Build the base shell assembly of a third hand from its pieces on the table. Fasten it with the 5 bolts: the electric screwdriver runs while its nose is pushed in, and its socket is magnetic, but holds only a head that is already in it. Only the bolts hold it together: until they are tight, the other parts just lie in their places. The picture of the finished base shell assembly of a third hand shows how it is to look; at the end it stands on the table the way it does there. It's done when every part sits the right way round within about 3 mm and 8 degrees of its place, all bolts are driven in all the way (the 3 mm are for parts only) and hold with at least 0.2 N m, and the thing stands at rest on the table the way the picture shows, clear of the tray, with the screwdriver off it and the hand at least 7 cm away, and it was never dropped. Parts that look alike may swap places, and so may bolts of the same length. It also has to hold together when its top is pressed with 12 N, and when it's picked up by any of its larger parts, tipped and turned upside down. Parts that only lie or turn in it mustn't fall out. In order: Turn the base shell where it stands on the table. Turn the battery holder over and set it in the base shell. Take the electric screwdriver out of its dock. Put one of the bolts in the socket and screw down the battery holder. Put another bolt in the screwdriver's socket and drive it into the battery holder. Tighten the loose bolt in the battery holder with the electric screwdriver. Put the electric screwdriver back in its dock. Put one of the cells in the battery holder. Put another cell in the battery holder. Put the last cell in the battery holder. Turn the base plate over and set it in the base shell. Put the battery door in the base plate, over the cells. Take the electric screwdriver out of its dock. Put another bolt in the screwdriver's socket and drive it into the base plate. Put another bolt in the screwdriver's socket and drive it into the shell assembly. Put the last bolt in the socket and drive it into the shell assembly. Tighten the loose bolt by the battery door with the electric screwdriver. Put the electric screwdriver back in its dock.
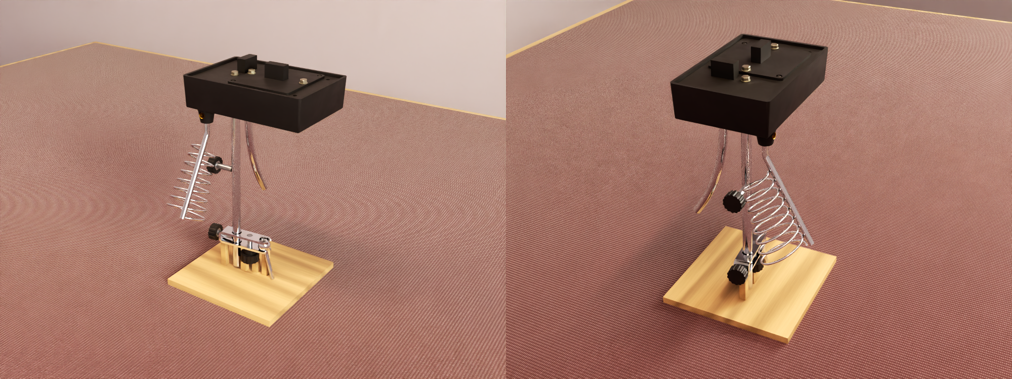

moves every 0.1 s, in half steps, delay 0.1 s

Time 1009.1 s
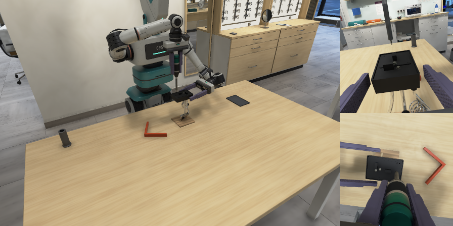C532 R506616535499600500412499452034e436566518 L518655545415518451450500587101e564663649

hold
hold
L500498500500500500493
hold
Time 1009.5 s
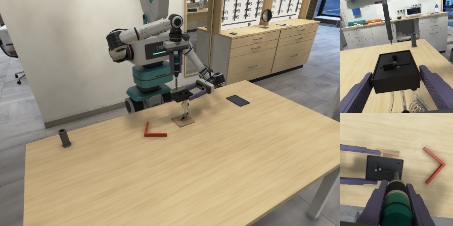C532 R506616535499600500412499452034e436566518 L518655545415518451450500587087e564663649

hold
L499500502500500500496
hold
hold
